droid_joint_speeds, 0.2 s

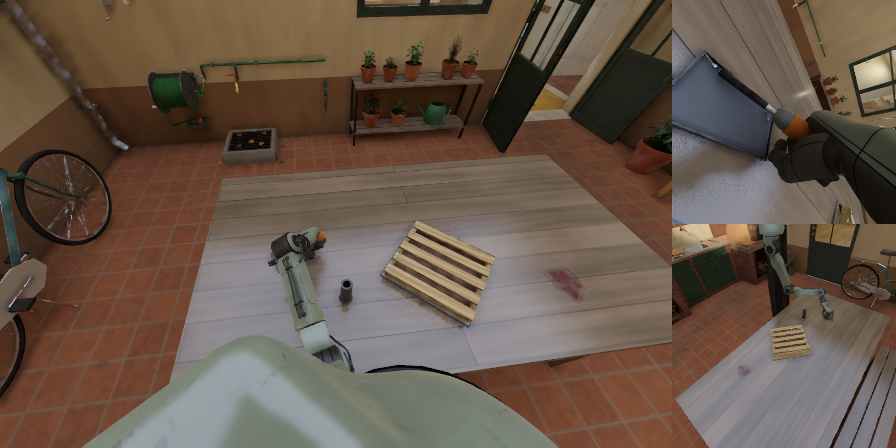R joints -71 17 85 -33 -73 10, 380 515 24, 35 -29 -89, 60 80 -3, 0, tips 44 76 123, 27 49 77, 7 48 77, -13 45 71. Torso joints 629. Base. Head 50 50. Camera 80 60 845, 41 49 -77, 76 -64 0

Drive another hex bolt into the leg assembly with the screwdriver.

[0.00, 0.00, 0.00, 0.00, 0.00, 0.00, 1.00, 0.000, 0.000, 0.000, 0.000, 0.000, 0.000, 0.000, 0.000, 0.000, -0.006, 0.004, -0.004, 0.000, 0.000, 0.000, 0.00, 0.00, 0.00]
